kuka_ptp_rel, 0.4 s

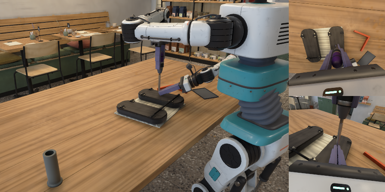R joints 55 17 -103 99 -16 -44 -95, 470 136 59, 63 64 -44, 71 -70 0, 2. L joints 87 34 -81 97 88 -97 -90, 478 146 209, 2 0 -100, 47 -88 1, 32. Torso joints 376. Base. Camera -483 880 565, 76 -51 -40, -55 -83 0

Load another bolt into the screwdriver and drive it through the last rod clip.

R: PTP_REL {A1 0.13, A2 -0.31, A3 -0.76, A4 -0.73, A5 -0.75, A6 0.25, A7 1.18}
R: GRIP(0.1)
L: PTP_REL {A1 0.30, A2 -0.60, A3 -1.31, A4 -0.88, A5 0.08, A6 1.03, A7 2.86}
L: GRIP(0.0)
SET_torso({t1 4.1})
